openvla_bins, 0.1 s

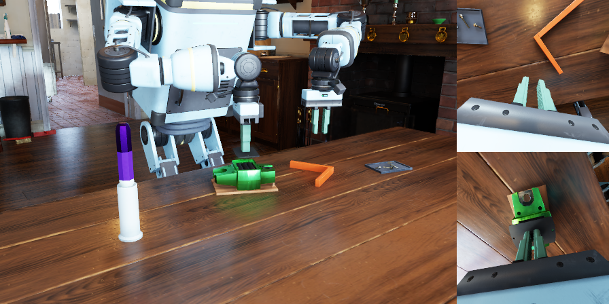R 44 -15 1117, 1 96 28, -15 -27 95, 7. L 278 -70 1295, 0 96 27, -99 4 -15, 19. Base. Camera 405, 0 -96 -28

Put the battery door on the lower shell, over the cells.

129 131 129 128 127 126 0 128 128 128 128 128 128 44 128 128 128
